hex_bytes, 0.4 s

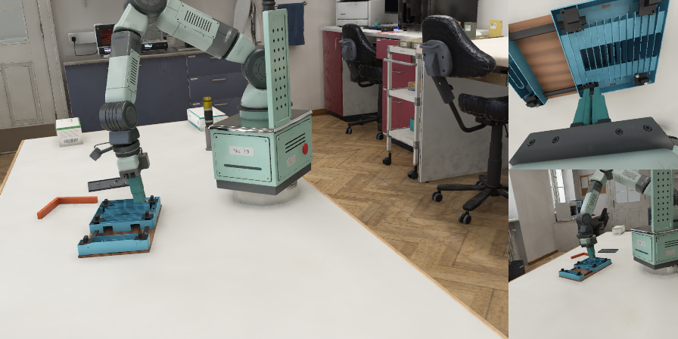R -336 499 1411, 10 99 6, -5 -5 100, 6. Camera 1347, -2 30 95, 100 6 0

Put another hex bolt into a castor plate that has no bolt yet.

7BA7558208717C378EFFE
